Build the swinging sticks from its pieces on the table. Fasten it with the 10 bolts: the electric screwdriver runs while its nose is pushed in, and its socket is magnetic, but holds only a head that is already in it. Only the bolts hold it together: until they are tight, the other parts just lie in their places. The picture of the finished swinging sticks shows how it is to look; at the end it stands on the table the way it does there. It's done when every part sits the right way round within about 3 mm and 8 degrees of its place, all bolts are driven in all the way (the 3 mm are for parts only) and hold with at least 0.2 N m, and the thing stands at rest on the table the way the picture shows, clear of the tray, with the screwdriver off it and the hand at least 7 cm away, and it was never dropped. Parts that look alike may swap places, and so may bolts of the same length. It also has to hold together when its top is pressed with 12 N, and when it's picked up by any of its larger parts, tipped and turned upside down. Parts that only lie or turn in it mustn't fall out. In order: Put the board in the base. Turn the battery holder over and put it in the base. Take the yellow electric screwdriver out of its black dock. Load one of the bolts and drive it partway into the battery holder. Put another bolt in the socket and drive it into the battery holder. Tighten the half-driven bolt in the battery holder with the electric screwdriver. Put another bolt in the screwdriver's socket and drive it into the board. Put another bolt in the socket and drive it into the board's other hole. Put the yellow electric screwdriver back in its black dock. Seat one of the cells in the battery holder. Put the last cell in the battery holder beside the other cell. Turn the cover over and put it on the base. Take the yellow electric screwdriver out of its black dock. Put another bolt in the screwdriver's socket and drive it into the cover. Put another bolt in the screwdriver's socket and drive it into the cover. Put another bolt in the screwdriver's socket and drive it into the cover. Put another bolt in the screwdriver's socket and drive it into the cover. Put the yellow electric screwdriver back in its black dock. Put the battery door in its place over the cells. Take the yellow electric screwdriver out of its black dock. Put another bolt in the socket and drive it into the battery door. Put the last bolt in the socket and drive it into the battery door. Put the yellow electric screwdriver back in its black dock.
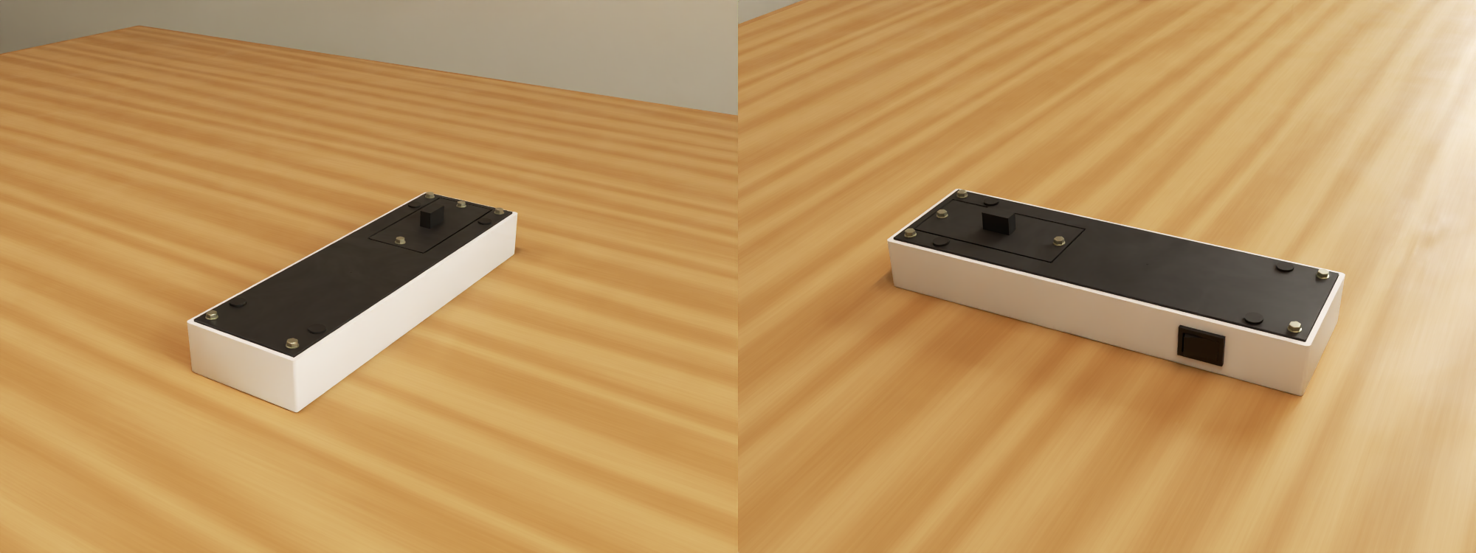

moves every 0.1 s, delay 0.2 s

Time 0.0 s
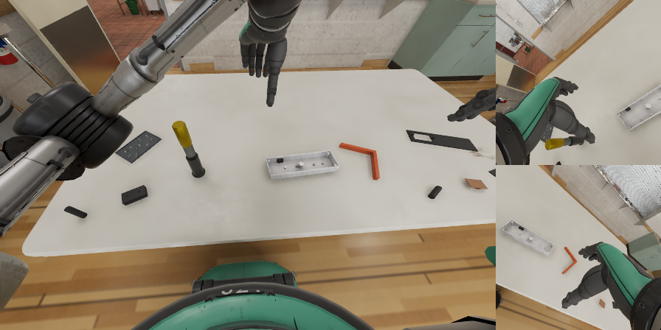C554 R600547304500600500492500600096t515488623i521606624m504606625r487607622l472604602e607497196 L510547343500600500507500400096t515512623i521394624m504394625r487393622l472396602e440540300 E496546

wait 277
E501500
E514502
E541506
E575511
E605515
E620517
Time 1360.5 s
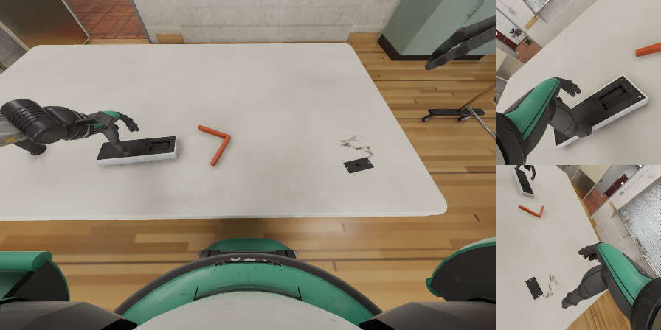C561 R597547320498599514428489568096t515488623i522606624m504606625r488607622l472604602e623557239 L407604335504600503509502400076t515499625i524408626m507407626r490460566l479461560e371534235 E500552

R485504500515488500500 L496454493499499501500
R485503500515488500500 L495453492
R485503500515488500500 L495453491499498501500
R485503500515488500500 L495454491e501504494
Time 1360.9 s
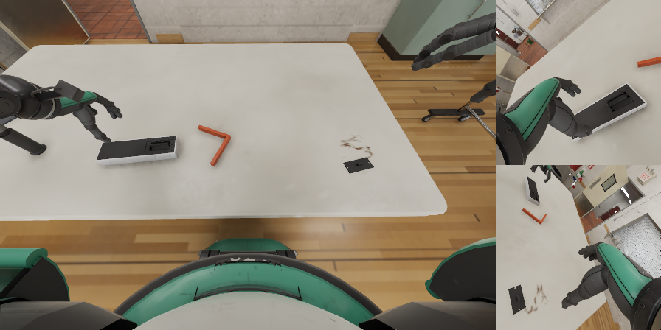C561 R591548321494594533418477552096t515488623i522606624m504607625r488607622l472604602e618567239 L406586332503600502510502401076t515499625i524408626m507407625r490460566l479461560e371534229 E500552

R485504500515488500500 L494455490499498500500
R486504500515487500500 L493455489499498500500
R486503501515487500500 L492455488499498501500
R486504500515488500500 L491458486499498501500
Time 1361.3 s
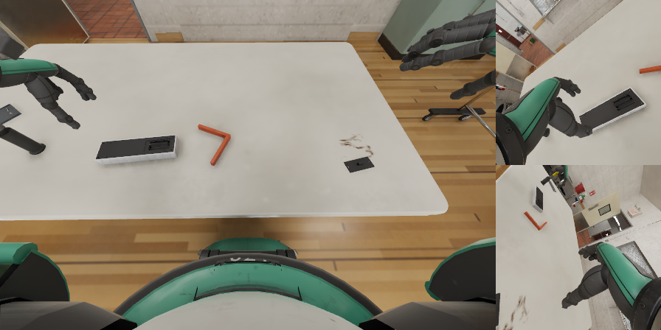C561 R584548322487585551410468531096t515488623i522606624m504607625r488607622l472604602e613575239 L403567328502600502512501401076t515499625i524408626m507407625r490460566l479461560e372535226 E500552

R485505500515488500500 L490462485499498501500
R486505501515488499500 L490469485498497501500
R486504501515488499500 L491476487
R486504501515488500500 L494485490499498501500
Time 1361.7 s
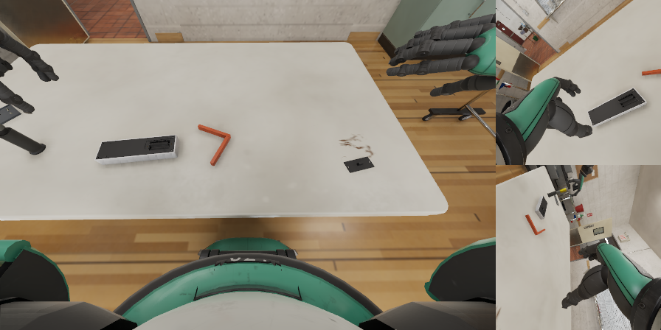C561 R579549322479574563407464511096t515488623i522606624m504607625r488607622l472604602e606583239 L400553323501600501515501401076t515499625i524408626m507407625r490460566l479461560e372534225 E500552

R485504501515487500500 L496492493
R485504501514487500500
R486504501514488500500
R486505501515488500500
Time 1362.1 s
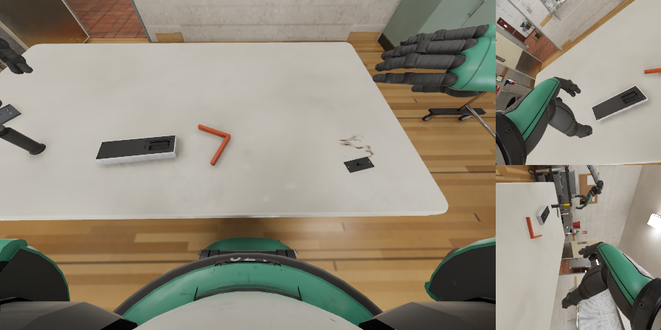C561 R572550323466558574407466484096t515488623i522606624m504607625r488607622l472604602e600588239 L397546318500600500518500402076t515499625i524408626m507407625r490460566l479461560e372534224 E500552

R486505502515488500500
R486504502515488500500
R486504502515488499500
R486504502515488499500
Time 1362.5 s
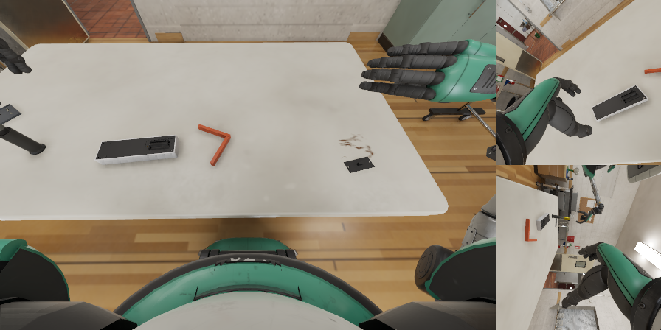C561 R566552324453542578412472462096t515488623i522606624m504607625r488607622l472604602e594592241 L397546318500600500518500402076t515499625i524408626m507407625r490460566l479461560e372534224 E500552

R486504503515488500500
R486504503515487500500
R485504503515487500500
R485504502514488499500
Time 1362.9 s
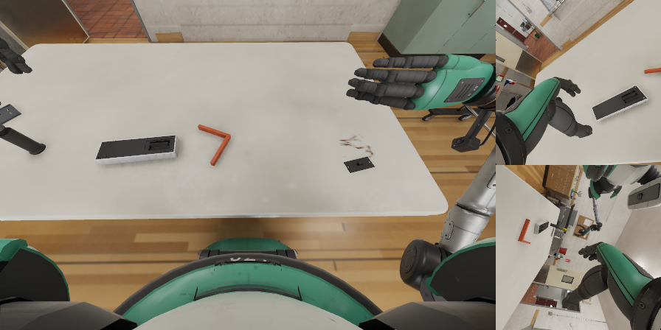C561 R560553325440526576420483443096t515488623i522606624m504607625r488607622l472604602e590594244 L397546318500600500518500402076t515499625i524408626m507407625r490460566l479461560e372534224 E500552

R487504502514489499500
R488504503513490500500e499497506
R491503502510492500500e505494502 Le500503503
R494501501507494500500e508494500
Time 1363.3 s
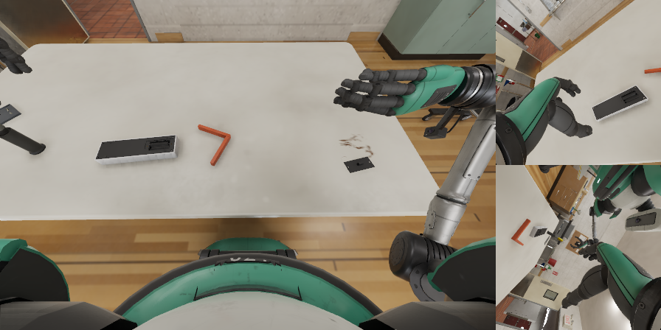C561 R554554325430513570429495429096t515488623i522606624m504607625r488607622l472604602e586595248 L397546318500600500518500402076t515499625i524408626m507407625r490460566l479461560e372534224 E500552

R497501500
hold
R499500500
hold
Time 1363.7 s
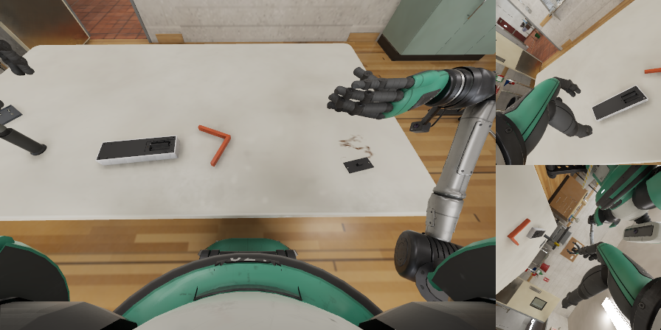C561 R551555326423506564436503423096t515488623i522606624m504607625r488607622l472604602e588594249 L397546319500600500518500402076t515499625i524408626m507407625r490460566l479461560e372536224 E500552

hold
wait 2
B500501500
B500504500
B500508500
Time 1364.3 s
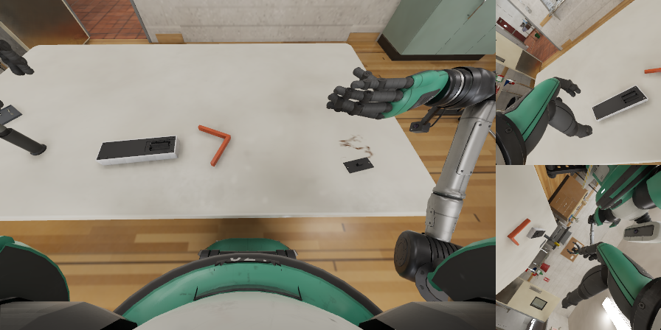C561 R551555326424506564436503423096t515488623i522606624m504607625r488607622l472604602e588594249 L397546319500600500518500402076t515499625i524408626m507407625r490460566l479461560e372536224 E500552

B500512500
B500516500
B500521500
B499525500
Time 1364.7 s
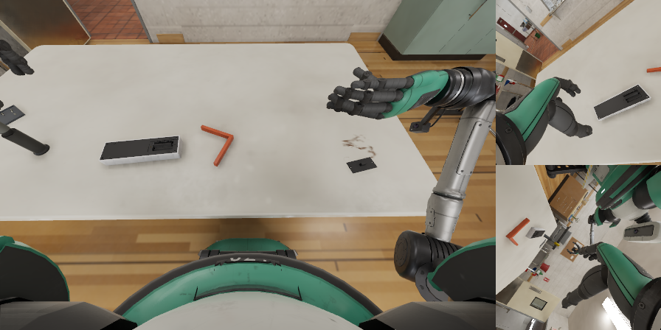C561 R549553325423506564437503423096t515488623i522606624m504607625r488607622l472604602e587591248 L395544316500600500518500402076t515499625i524408626m507407625r490460566l479461560e371533222 E500552

B499528500
B500532500
B500536500
B500540500
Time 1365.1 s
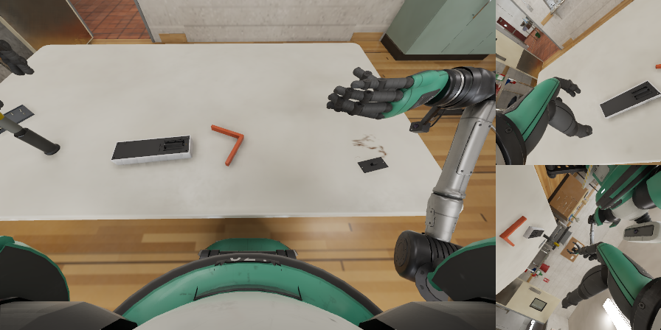C561 R549553325422506563437503422096t515488623i522606624m504607625r488607622l472604602e589591248 L395544314500600500520500402076t515499625i524408626m507407625r490460566l479461560e373533219 E500552

B499543500
B499546500
B499549500
B500552500
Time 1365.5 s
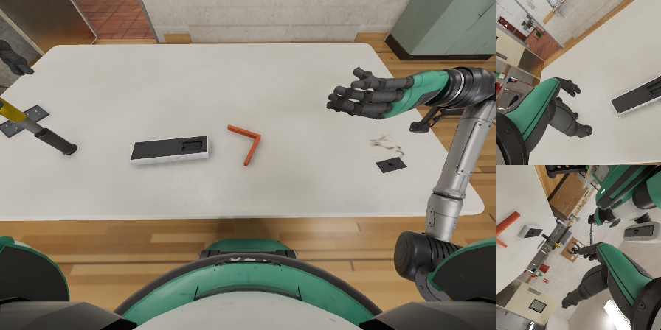C561 R547554325423506563437503423096t515488623i522606624m504607625r488607622l472604602e587592248 L393545315500600500519500402076t515499625i524408626m507407625r490460566l479461560e371534221 E500552

B500555500
B499557500
B499560500
B499562500
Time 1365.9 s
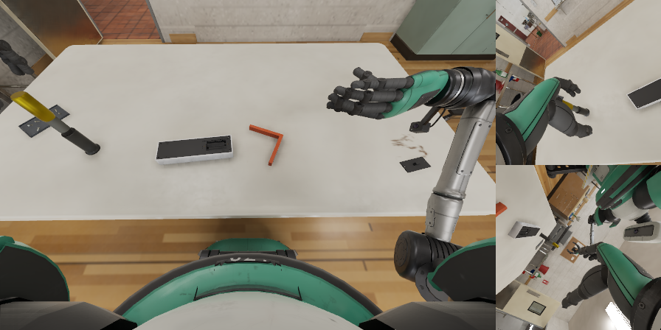C561 R546553328422506563437503422096t515488623i522606624m504607625r488607622l472604602e587592251 L392544318500600500519500402076t515499625i524408626m507407625r490460566l479461560e371534223 E500552

B500563500
B499564500
B499566500
B499567500
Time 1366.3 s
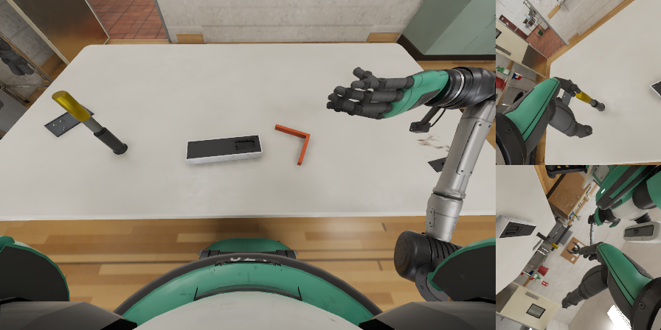C562 R553557322423506564436503423096t515488623i522606624m504607625r488607622l472604602e590595245 L399548314500600500518500402076t515499625i524408626m507407625r490460566l479461560e374537220 E500552

B500568500
B499568500
B499569499
B499568500
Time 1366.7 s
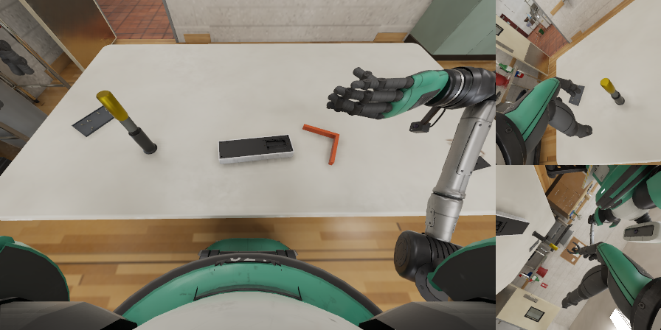C560 R545555326422506563438503422096t515488623i522606624m504607625r488607622l472604602e587594250 L391546315500600500520500402076t515499625i524408626m507407625r490460566l479461560e371536221 E500552

B500568500
B499567500
B499567499
B499566500
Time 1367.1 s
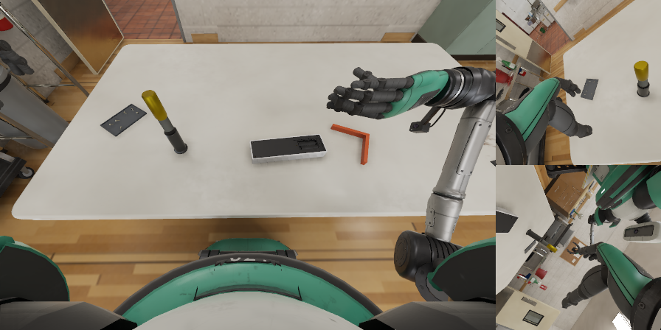C560 R546554325423506564436503423096t515488623i522606624m504607625r488607622l472604602e587593248 L393545316500600500518500402076t515499625i524408626m507407625r490460566l479461560e371535222 E500552

B500565500
B499563500
B499560500
B499558500
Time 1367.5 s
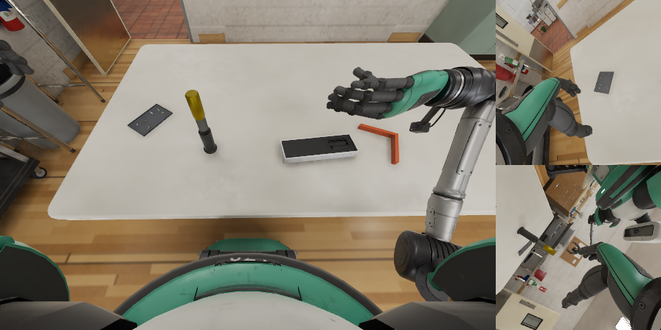C560 R546554326423506563437503423096t515488623i522606624m504607625r488607622l472604602e588593249 L393545316500600500519500402076t515499625i524408626m507407625r490460566l479461560e372535222 E500552

B500556500
L501499500 B499554500
B499551500
B499548500
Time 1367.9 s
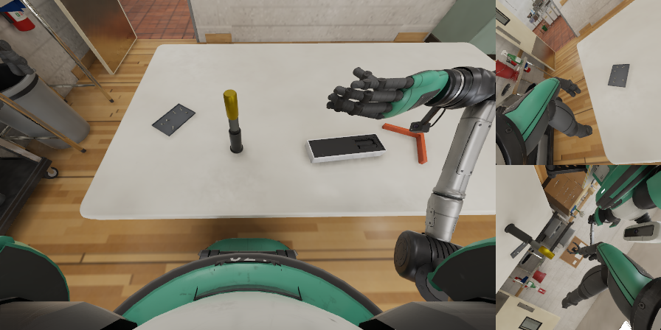C561 R547554325423506563437503422096t515488623i522606624m504607625r488607622l472604602e589593248 L394545315500600500519500402076t515499625i524408626m507407625r490460566l479461560e373535220 E500552

B500545500
B500542500
B500539500
B500535500
